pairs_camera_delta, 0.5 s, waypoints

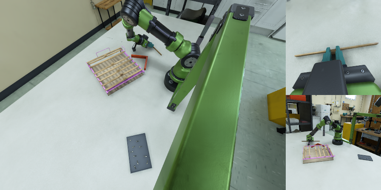R 70 -426 807, 70 -10 70, 52 75 -41, 17. Camera 528, 0 -47 -88

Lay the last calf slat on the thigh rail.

position x=-12 y=-9 z=-22 rotation rx=-1.5 ry=-3.6 rz=-1.4 grip=-17
